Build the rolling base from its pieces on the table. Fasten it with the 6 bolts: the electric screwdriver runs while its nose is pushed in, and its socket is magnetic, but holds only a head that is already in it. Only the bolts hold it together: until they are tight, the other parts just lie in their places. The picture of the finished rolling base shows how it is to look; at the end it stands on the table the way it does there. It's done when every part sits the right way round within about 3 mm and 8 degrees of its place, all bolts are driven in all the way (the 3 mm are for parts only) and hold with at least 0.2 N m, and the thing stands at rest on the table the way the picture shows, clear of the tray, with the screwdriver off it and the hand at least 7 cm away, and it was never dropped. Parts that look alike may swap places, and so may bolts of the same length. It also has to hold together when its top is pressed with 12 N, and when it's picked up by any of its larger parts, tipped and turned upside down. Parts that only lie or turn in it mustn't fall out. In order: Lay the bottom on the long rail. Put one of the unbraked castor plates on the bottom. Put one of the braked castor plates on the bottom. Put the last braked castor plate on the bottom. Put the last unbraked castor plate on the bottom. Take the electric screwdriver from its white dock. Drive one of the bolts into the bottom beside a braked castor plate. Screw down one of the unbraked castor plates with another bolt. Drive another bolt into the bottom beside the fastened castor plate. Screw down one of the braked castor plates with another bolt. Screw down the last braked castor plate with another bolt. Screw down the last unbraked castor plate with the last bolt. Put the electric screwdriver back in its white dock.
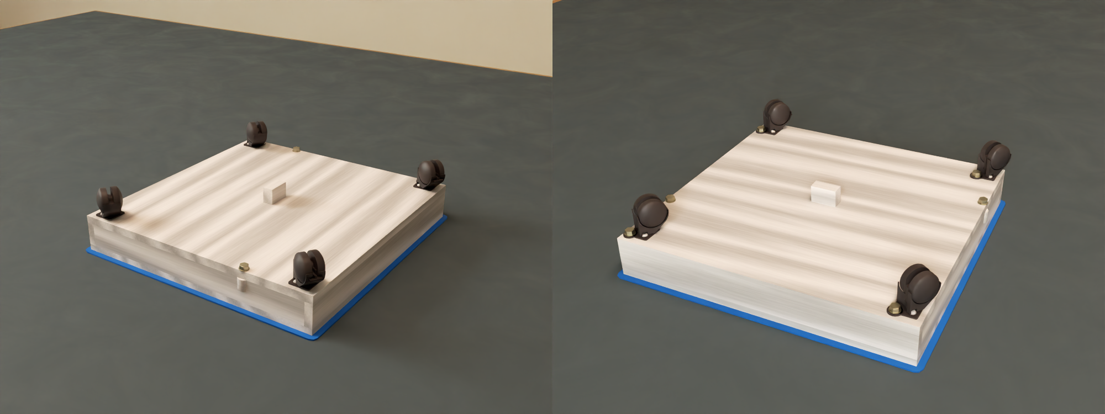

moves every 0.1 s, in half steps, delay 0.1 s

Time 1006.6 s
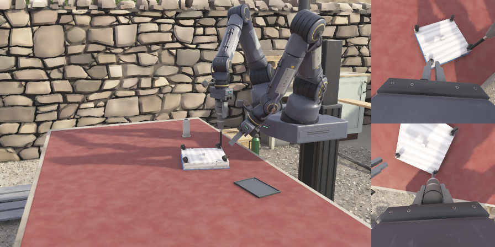C514 R537586641499600499446500584036e563473691 L543605597439575525539501592009e602490559

R501504502
R501502502
R501502502
hold
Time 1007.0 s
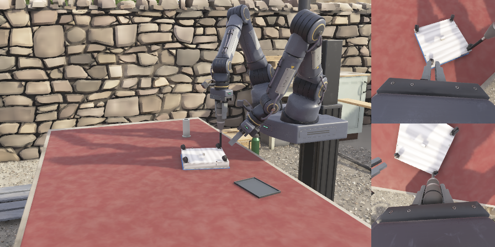C514 R537587641499600499446500584036e563473691 L543605597439575525539501592009e602490559

hold
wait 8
R503498501
R504500503
R504500503
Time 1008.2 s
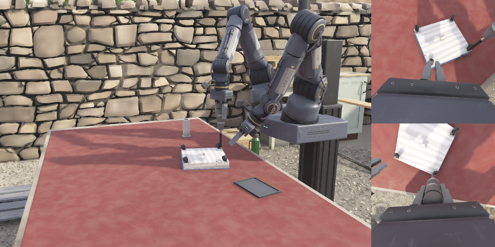C514 R537588641499600499446500584036e563473690 L543605597439575525539501592009e602490559

hold
R500500504
R499500503
R496500502
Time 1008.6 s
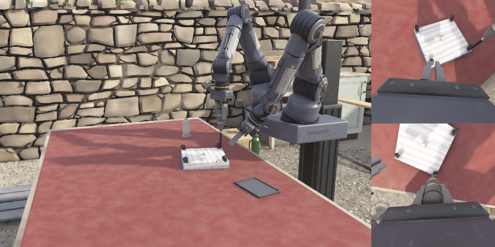C514 R537588641499600499446500584036e563473691 L543605597439575525539501592009e602490558

R499498498501500502500
R502498499
R504498500
R506498504
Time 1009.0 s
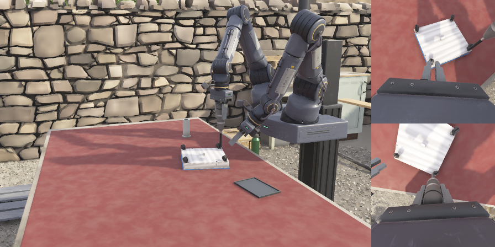C514 R537588641499600500446500584036e562473690 L543605597439575525539501592009e602490558

R504498505
R501498506
R498498505
R495498503
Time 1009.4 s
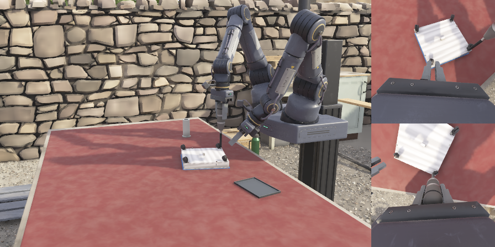C514 R537588641499600499446500584036e563473690 L543605597439575525539501592009e602490558

R496498500
R498500496
R502500499
R504498503
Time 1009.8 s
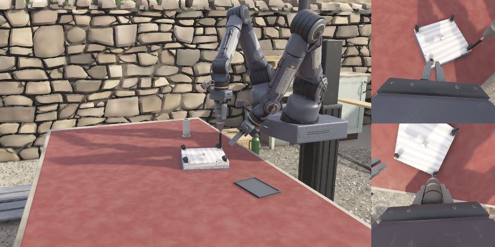C514 R537588641500600500446500584036e562474690 L543605597439575525539501592009e602490558

R504498505
hold
hold
hold
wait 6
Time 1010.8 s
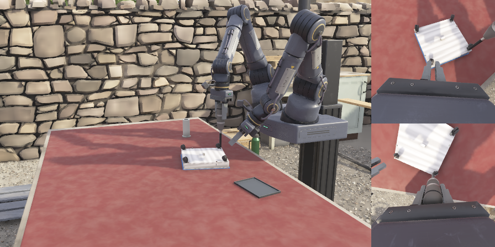C514 R537588641499600499446500584036e563473690 L543605597439575525539501592009e602490559

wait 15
R501500502
R501502502
R501504502
R501506502
hold
hold
hold
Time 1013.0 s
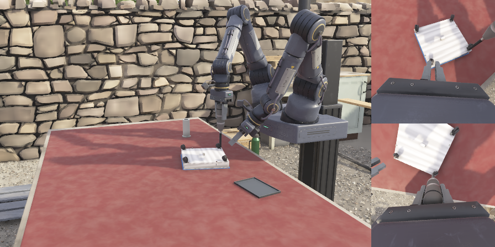C514 R537588641499600500446500584036e562473690 L543605597439575525539501592009e602490558

hold
hold
hold
hold
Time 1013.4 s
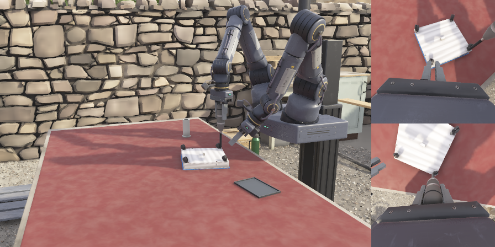C514 R537588641500600500446500584036e562474690 L543605597439575525539501592009e602490558

R501504502
hold
R501504502
hold
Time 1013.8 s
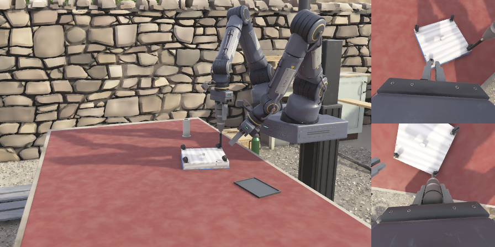C514 R537588641499600500446500584036e562474690 L543605597439575525539501592009e602490558

R501504502
hold
R501506502
hold
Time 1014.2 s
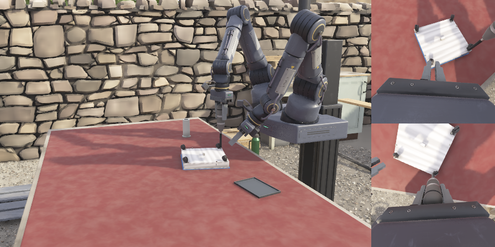C514 R537589641499600500446500584036e562474689 L543605597439575525539501592009e602490558

hold
hold
hold
hold
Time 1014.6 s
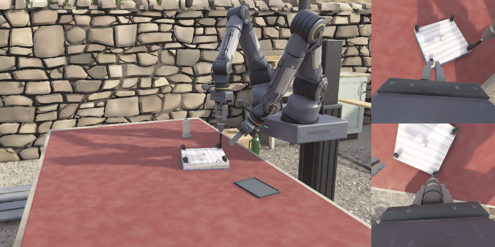C514 R537589641499600500446500584036e562474689 L543605597439575525539501592009e602490558

hold
R501506502
hold
hold
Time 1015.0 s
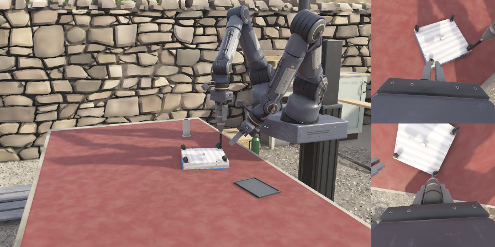C514 R537589641499600500446500584036e562474689 L543605597439575525539501592009e602490558

hold
hold
hold
hold
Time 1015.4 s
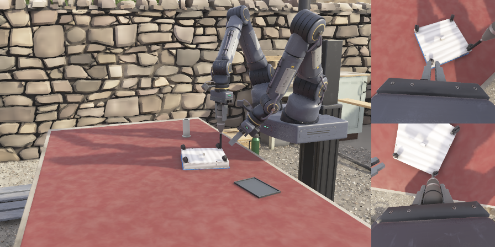C514 R537589641499600500446500584036e562474689 L543605597439575525539501592009e602490558

R501506502
hold
hold
hold
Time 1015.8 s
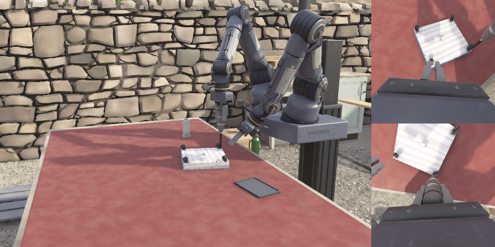C514 R537589641499600500446500584036e562474689 L543605597439575525539501592009e602490558

hold
hold
hold
hold
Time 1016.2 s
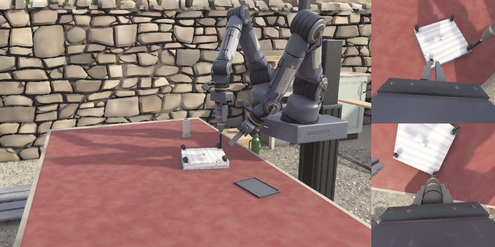C514 R537589641499600500446500584036e562474689 L543605597439575525539501592009e602490558

R501506502
hold
hold
hold
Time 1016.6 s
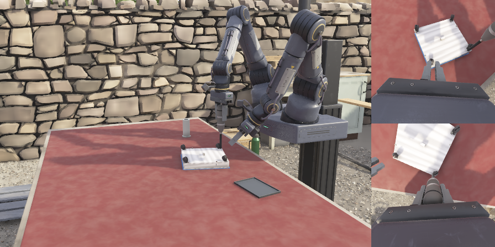C514 R537590641499600500446500584036e562474689 L543605597439575525539501592009e602490558

hold
hold
hold
R499506503
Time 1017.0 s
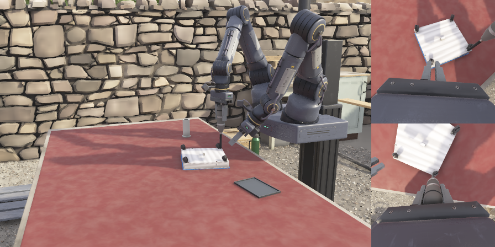C514 R537590641499600500446500584036e562474689 L543605597439575525539501592009e602490558

hold
hold
hold
hold
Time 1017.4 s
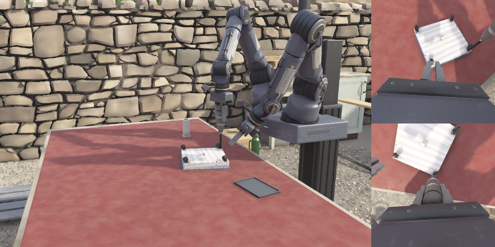C514 R537590641500600500446500584036e562474689 L543605597439575525539501592009e602490558

hold
R501506502
hold
hold
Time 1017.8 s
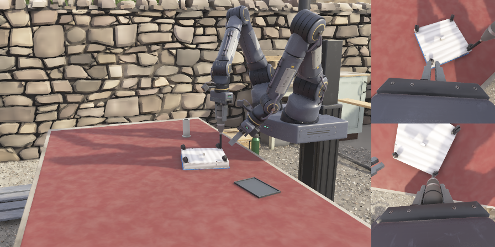C514 R537590641499600500446500584036e562474689 L543605597439575525539501592009e602490558

hold
hold
hold
hold
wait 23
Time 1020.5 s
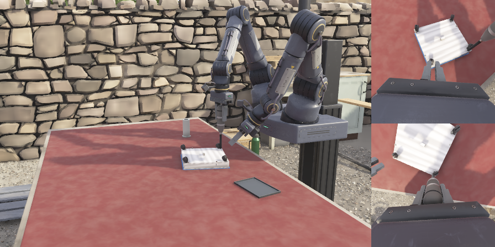C514 R537590641499600500446500584036e562474689 L543605597439575525539501592009e602490558

hold
hold
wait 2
L500500504
L490504516499502498500
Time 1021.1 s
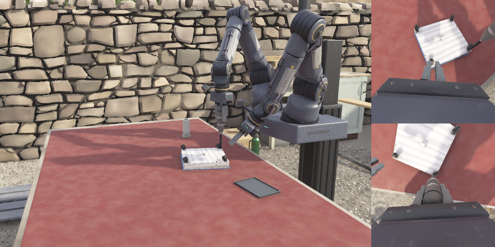C514 R537590641499600500446500584036e562474689 L543605597439575525539501592009e602490558

L475512532498504496500
L458522548497506493500e421508539
L451528556496508491500
L459538550497508493500
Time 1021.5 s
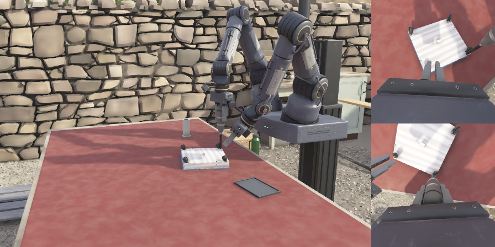C514 R537590641499600500446500584036e562474689 L536609605443578526542500591009e592491563

L474544534498504496500e430532530
L488546517499502498500
R501504502 L496542506
L502532499
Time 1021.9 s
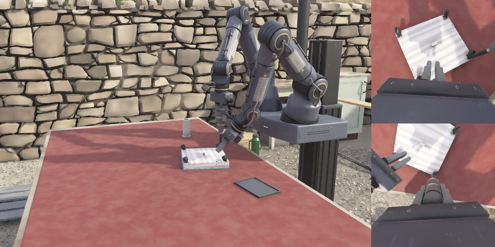C514 R537590641499600500446500584036e562474689 L531618611447580527545500589009e577497569

R501506502 L502518499
L500512500
L501510502
hold
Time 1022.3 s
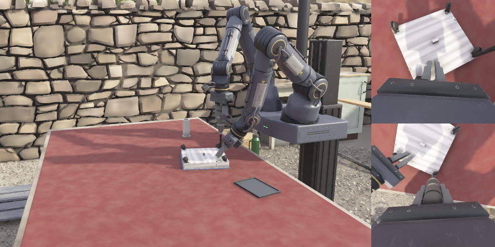C514 R537590641499600500446500584036e562474689 L531623611446580527545500589009e574503568

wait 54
R501504502
R501496502
R501484502
R501472502
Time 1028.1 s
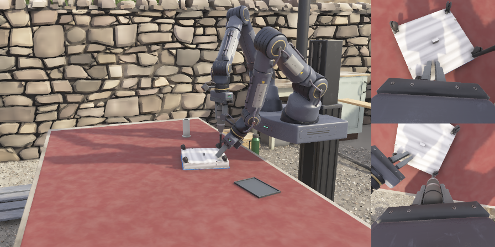C514 R537589641499600500446500584036e562474689 L531623611446580527545500589009e573503568

R501462502
R502458499
R502462499
R501476502
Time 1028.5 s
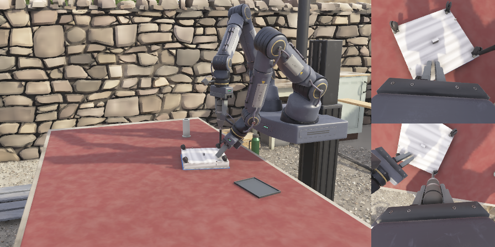C514 R537583641499600499446500584036e565472693 L531623611446580527545500589009e573503568

R501488502
hold
hold
hold
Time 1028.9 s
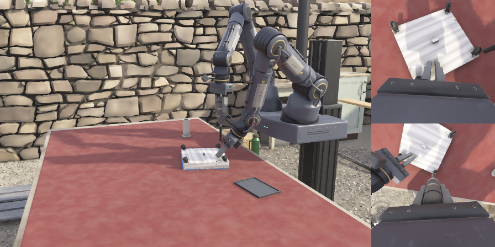C514 R537580641499600500446500584036e565471694 L531623611446580527545500589009e573503568

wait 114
R501492502 L503498501
R500474504 L503482501
R496456515 L507460497498500496500
R481458544 L522446481496500491500
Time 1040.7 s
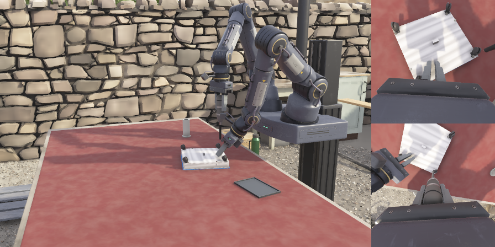C514 R537577641499600500446500584036e566471696 L531620610447580527545500589009e575502568

R467470575 L538440463491500486500
R459480592 L547440449490500483500
R455482598 L552438441490500478500
R453482599 L556442434489500476500
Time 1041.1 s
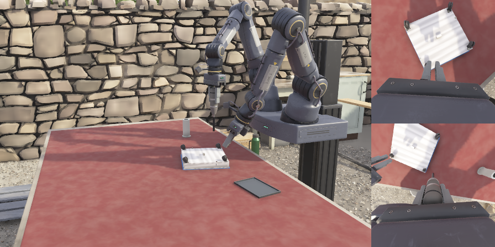C514 R529571657499600499446500584036e568468708 L539608602456587522545500589009e589487570

R455482598 L558448431487500477500
R455484598 L561464427486500475500e571468511
R454484596 L566482423486500471500
R453482597 L570504419486500471500
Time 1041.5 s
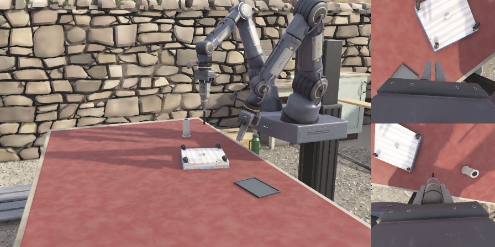C514 R519568678499600499446500584036e570468720 L552598586472595514545501589009e609477573

R454482594 L570520423486500474500
R454484596 L566528428486500474500
R456484595 L558530435486500475500
R455482598 L546524448492500482500
